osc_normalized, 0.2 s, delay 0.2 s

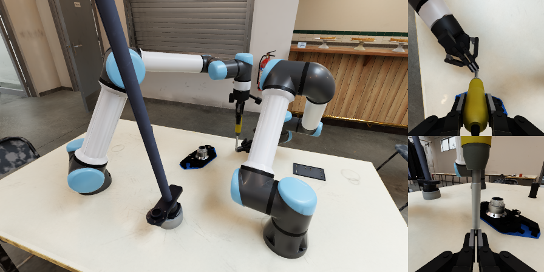R 479 -175 72, -60 79 -15, 80 60 0, 2. L 465 -156 253, 2 -1 -100, -100 -6 -1, 29. Camera -506 -309 682, 83 28 -48, 33 -94 1

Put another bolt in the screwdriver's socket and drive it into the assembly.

[0.000, 0.000, 0.000, 0.000, 0.000, 0.000, 0.98, 0.000, 0.001, -0.002, 0.014, -0.002, -0.279, 0.54]
